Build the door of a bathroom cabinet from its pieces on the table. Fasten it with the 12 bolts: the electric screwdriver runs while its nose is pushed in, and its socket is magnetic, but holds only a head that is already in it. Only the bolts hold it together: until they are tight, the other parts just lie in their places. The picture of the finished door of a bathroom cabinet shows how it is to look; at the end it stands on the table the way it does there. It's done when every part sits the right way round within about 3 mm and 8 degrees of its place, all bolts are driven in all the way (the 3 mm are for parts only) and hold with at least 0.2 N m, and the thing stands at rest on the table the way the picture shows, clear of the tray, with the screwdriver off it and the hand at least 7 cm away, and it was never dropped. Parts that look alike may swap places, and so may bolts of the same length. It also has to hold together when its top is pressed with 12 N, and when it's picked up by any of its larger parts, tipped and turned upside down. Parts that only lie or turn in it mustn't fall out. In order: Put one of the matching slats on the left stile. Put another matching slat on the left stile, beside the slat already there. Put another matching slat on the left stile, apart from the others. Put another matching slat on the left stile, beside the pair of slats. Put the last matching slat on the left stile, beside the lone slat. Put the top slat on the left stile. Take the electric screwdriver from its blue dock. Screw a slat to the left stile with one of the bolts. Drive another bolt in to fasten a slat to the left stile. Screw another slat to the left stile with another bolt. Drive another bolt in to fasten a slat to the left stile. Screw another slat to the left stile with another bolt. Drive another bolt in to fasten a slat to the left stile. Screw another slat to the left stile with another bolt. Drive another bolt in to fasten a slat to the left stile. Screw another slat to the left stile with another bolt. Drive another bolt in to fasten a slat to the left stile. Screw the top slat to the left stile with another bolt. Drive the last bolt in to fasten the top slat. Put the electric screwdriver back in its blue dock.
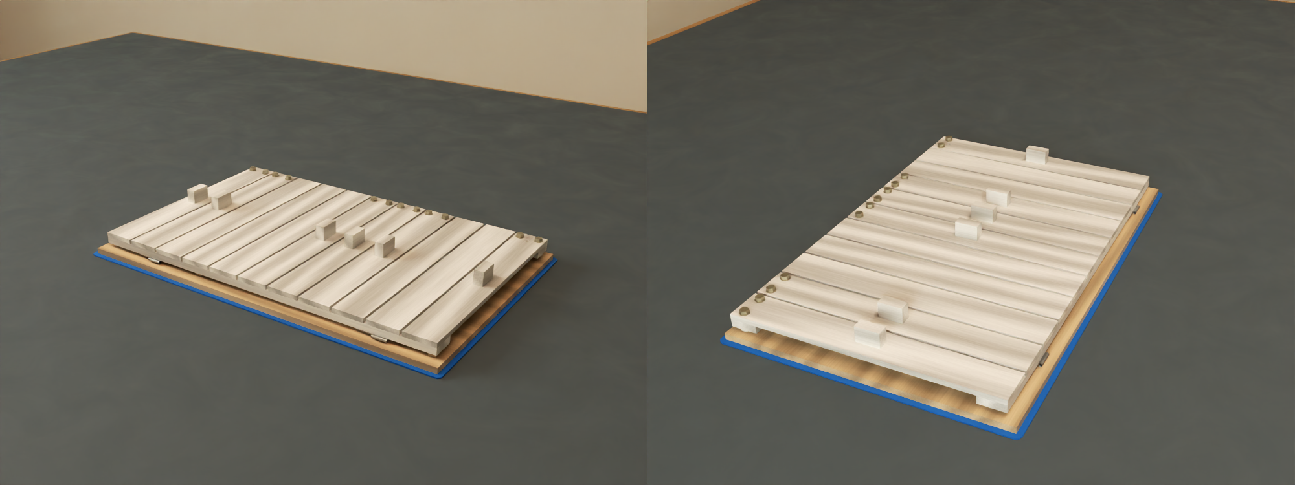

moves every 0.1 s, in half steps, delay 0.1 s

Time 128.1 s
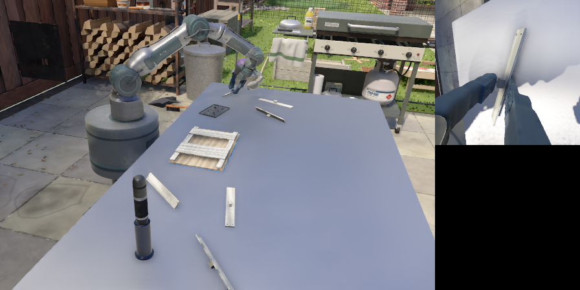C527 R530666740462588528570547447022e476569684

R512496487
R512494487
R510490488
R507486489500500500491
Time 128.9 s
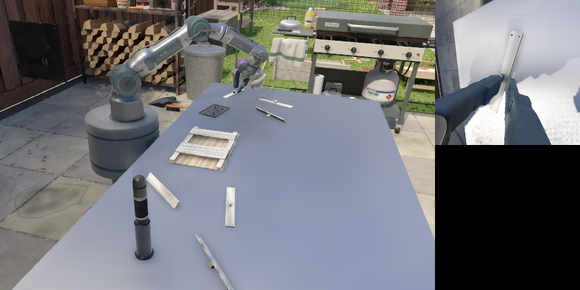C527 R534662736462588527572547448013e478570682

R497470503496468493500
R498472501495464491500
R498476500495462489500
R496478499496460489500
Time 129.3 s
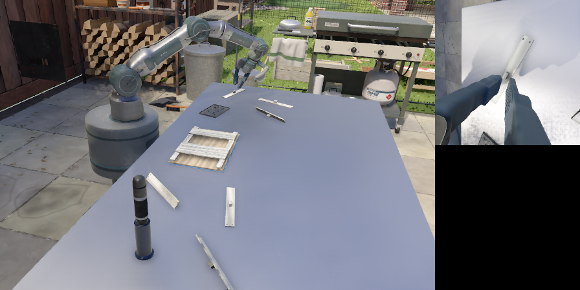C527 R534656737462591516584541464013e477571685

R496482500497460490500
R496484500497462490500
R494488500498462490500
R494488500499462488500
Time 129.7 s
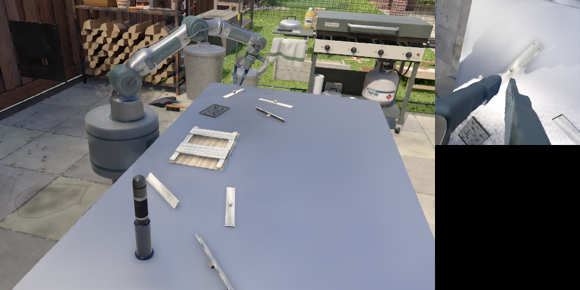C527 R534653737467594504593534489013e475571689

R494490501501462488500
R494488501502462488500
R494488501500462490500
R495490503501462490500
